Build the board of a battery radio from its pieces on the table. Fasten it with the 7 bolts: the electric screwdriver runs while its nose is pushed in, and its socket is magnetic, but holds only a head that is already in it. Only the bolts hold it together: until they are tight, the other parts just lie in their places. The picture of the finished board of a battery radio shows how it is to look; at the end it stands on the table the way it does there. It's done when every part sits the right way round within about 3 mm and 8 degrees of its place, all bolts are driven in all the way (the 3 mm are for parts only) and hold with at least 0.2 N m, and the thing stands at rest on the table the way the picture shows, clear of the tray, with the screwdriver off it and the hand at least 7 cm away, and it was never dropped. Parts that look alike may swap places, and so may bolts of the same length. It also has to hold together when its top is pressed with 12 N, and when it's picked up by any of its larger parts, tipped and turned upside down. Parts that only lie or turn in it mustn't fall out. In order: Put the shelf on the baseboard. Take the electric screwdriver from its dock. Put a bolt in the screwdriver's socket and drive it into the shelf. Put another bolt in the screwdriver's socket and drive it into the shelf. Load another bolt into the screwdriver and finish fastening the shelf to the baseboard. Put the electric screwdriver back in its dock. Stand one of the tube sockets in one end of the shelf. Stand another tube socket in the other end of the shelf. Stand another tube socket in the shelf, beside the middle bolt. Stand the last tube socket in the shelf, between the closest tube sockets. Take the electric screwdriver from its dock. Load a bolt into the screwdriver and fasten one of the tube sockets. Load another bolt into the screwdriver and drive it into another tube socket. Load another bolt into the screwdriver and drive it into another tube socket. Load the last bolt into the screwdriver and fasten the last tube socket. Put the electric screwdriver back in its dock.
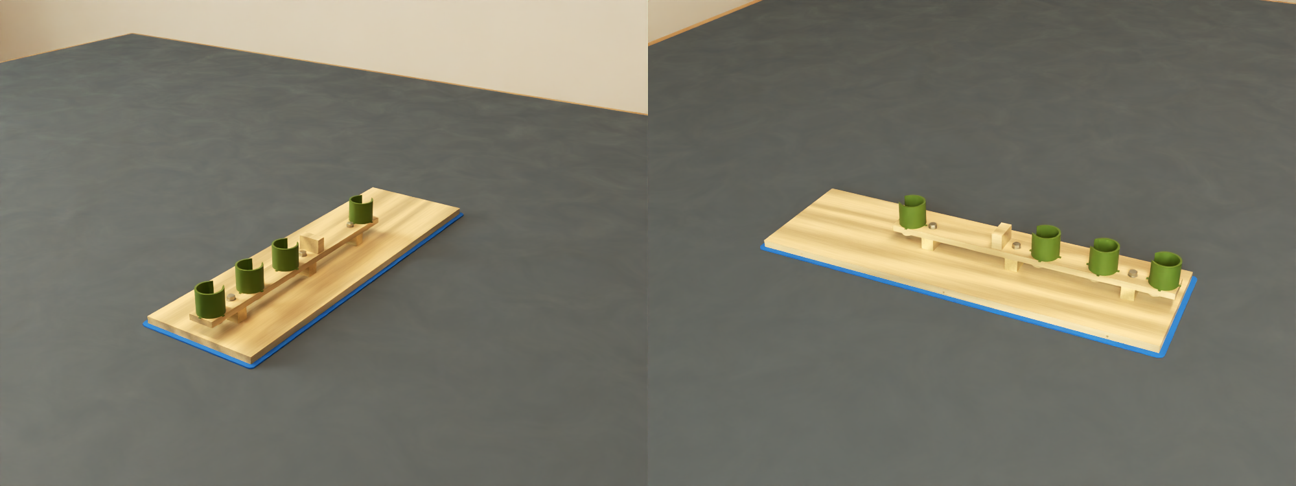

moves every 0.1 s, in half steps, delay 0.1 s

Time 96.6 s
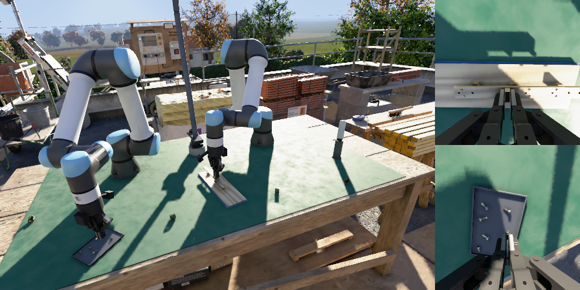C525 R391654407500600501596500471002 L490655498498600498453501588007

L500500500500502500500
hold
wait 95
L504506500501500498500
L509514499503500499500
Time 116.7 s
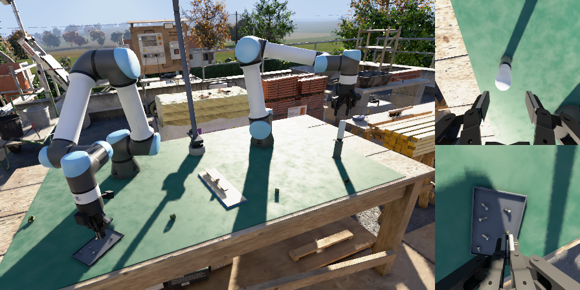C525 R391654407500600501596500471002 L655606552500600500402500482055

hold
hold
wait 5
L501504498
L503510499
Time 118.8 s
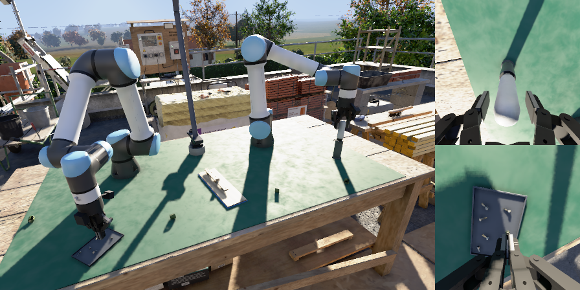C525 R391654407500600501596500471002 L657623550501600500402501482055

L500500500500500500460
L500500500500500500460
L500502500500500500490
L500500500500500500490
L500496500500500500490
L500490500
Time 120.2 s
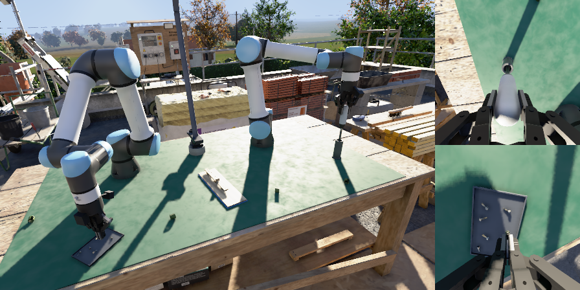C525 R391654407500600501596500471002 L656600550501600500402501482032

L500458500
L501474498
L500486500
hold
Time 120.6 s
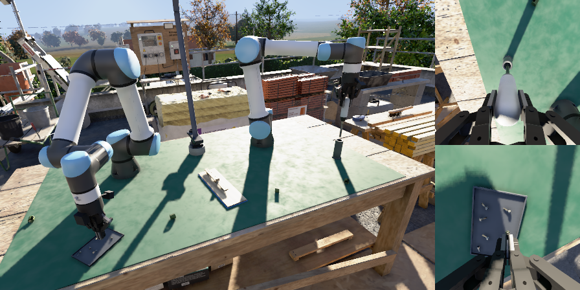C525 R391654407500600501596500471002 L656592550501600500402501482032

hold
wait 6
R503500503501500498500 L499498497
R508498507502502494500 L491498495
R518496515505506491500 L480498490498498499500
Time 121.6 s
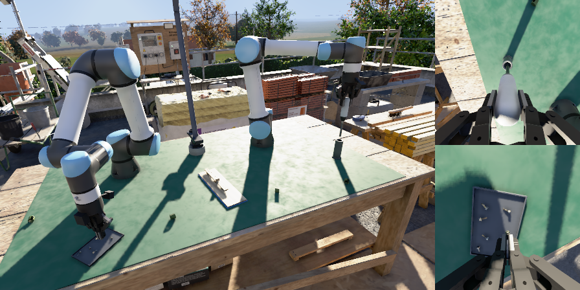C525 R392654407500600501596500471002 L656592550501600500402501482032

R533496527510512485500 L464500482496494499500
R547494539517518477500 L448500474494492498500
R562490551523524468500 L434500467494490500500
R572488559529530464500 L421500460491488501500
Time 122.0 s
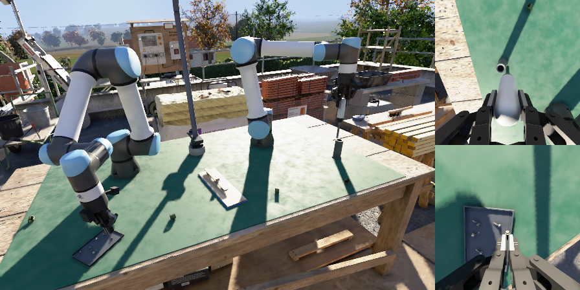C525 R398653413511599508592492462002 L649593546502600498402501478032

R579490564531534463500 L415502458490488503500
R580490566535536464500 L412500456490488503500
R580488566537536465500 L414500457490488503500
R580486566539536463500 L412500454490488505500
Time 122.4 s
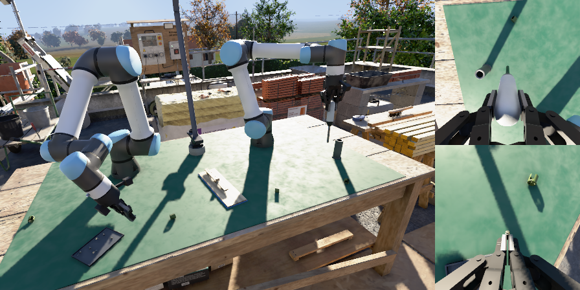C525 R417650428542588523574481436002 L628593536502600491405498468032

R580486566541538464500 L412502456489490507500
R579486564542538469500 L411502458491490507500
R576484559538534472500 L413502459491488507500
R572484553533528476500 L412500456491488507500
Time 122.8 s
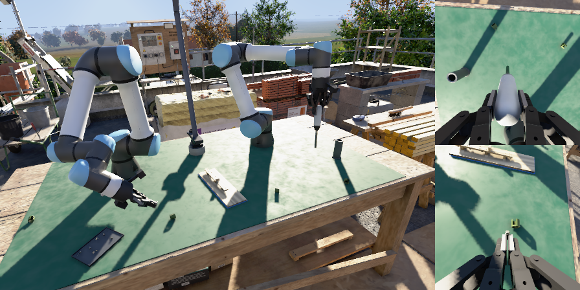C525 R432648440565570530553488416002 L612594528499599485408493462032

R564482545526522482500 L412500454492490510500
R555484536520516486500 L412500454492490510500
R537488522 L412502456492490510500
R517494511504504495500 L412502456491490512500
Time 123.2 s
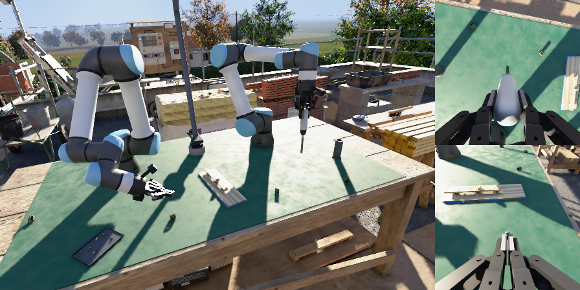C525 R446644450578554531537500407002 L593595518495598479412486454032

R507498503 L414500455493490512500
R502500501 L414500455495490513500
L412500456495490513500
L410500456494490515500
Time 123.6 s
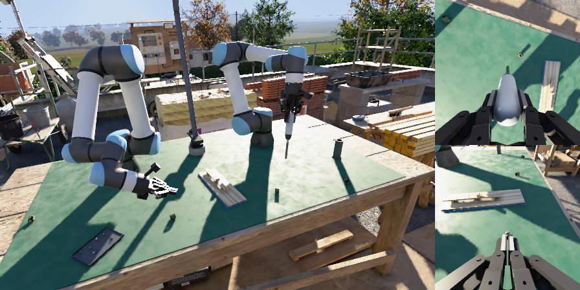C525 R448644451580552530535501406002 L573595508489596474418477448032

L412500456494490515500
L412502456496492516500
L412500456498492516500
L412500456498492516500
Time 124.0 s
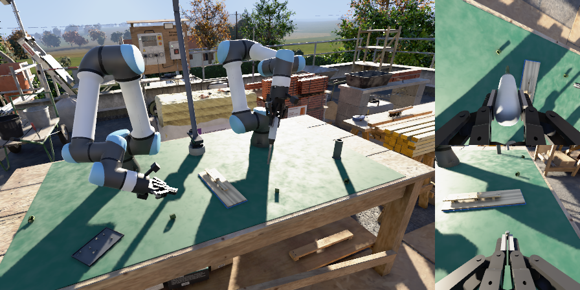C525 R448644451580552530535501406002 L554596499482594471424468443032

L412500456500492517500
L414500457500492517500
L412500454502492518500
L412502456502492518500
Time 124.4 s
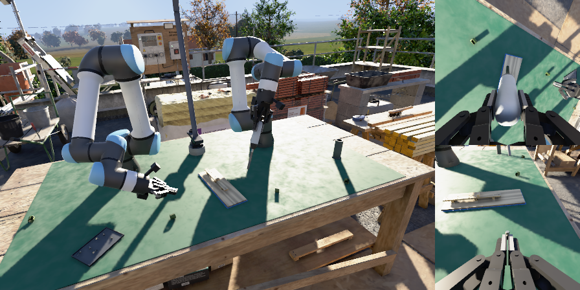C525 R448644451580552530535500406002 L532596489472591470433459438032

L412502456504492518500
L410502456504492518500
L412500454504494518500
L412500454506494517500
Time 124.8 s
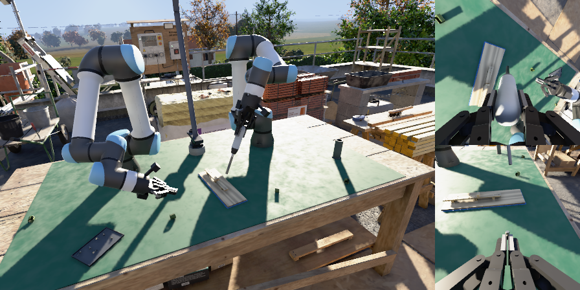C525 R448644451580552530535500406002 L515597481464589471442455433032

L412500454508494518500
L412500454508494518500
L416504456509496516500
L421510460507496515500
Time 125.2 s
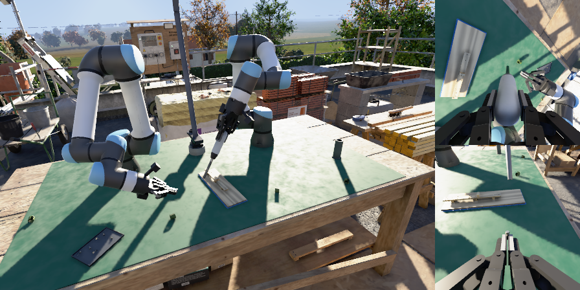C525 R448644451580552530535500406002 L496597471455586475451453427032

L430518465506496513500
L444520473505498510500
L465516480
L481510489500498504500
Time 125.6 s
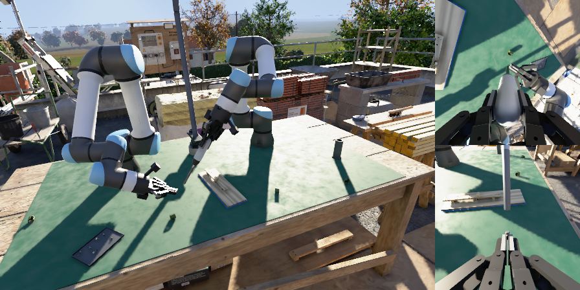C525 R448644451580552530535500406002 L480601464448583479456453423032

L494504493
hold
hold
hold
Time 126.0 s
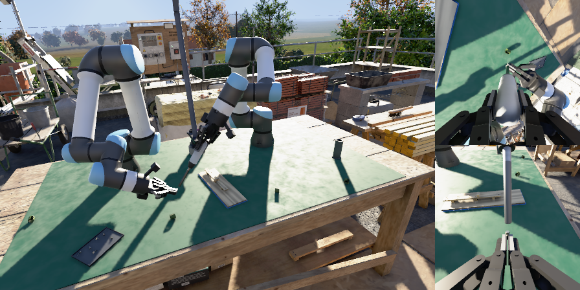C525 R448644451580552530535500406002 L478603463447582479458453423032

hold
L500498500
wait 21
R503494499499500502500
R506486500497498503500
R508486501
R507490503499500502500
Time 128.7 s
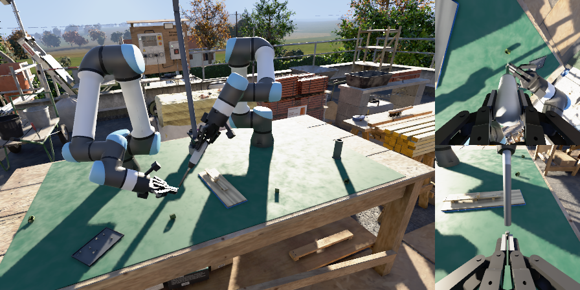C525 R449642451579553530535500407002 L478603463447582479458453423032

R506492502
R506494502499500504500
R506496502494500515500
R504494501489500530500
